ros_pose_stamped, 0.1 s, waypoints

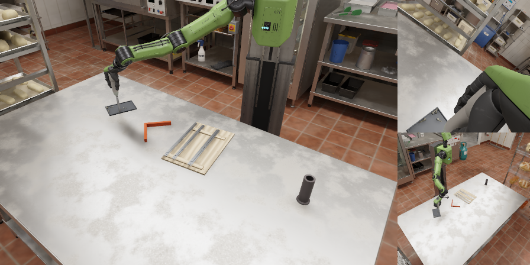R 412 -703 154, -5 -8 -100, -36 -93 9, 21, tips 14 17 124, 23 52 125, 7 54 125, -10 43 56. Base. Camera 1533 145 845, -76 -27 -59, -33 94 0
pose: {position: {x: 0.4123, y: -0.7029, z: 0.1541}, orientation: {x: 0.982, y: -0.182, z: -0.019, w: 0.044}}
gripper: {position: 0.0213}
thumb: {thumb_x: 0.0139, thumb_y: 0.0166, thumb_z: 0.1241}
index: {index_x: 0.0230, index_y: 0.0518, index_z: 0.1252}
middle: {middle_x: 0.0066, middle_y: 0.0539, middle_z: 0.1254}
ring: {ring_x: -0.0104, ring_y: 0.0435, ring_z: 0.0560}
base: {forward: 0.0000, left: 0.0000, turn_left: 0.000}

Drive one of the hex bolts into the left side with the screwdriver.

pose: {position: {x: 0.4238, y: -0.7115, z: 0.1521}, orientation: {x: 0.989, y: -0.139, z: -0.017, w: 0.043}}
gripper: {position: 0.0063}
thumb: {thumb_x: 0.0169, thumb_y: 0.0375, thumb_z: 0.1201}
index: {index_x: 0.0197, index_y: 0.0388, index_z: 0.1194}
middle: {middle_x: 0.0058, middle_y: 0.0457, middle_z: 0.1214}
ring: {ring_x: -0.0103, ring_y: 0.0425, ring_z: 0.0557}
base: {forward: 0.0000, left: 0.0000, turn_left: -0.001}
